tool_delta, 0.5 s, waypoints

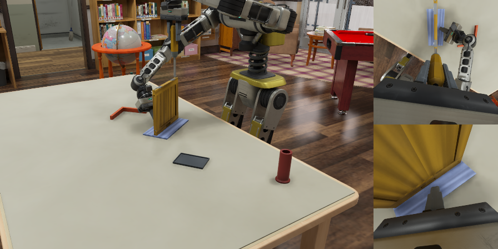R -124 592 1432, 47 70 -54, -75 -1 -66, 0. L -52 233 1497, 0 100 0, -80 0 60, 30. Base. Camera 613, 0 39 92, 100 0 0

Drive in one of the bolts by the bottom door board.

R496499503500499500500 L501501506500500500471 B500500500
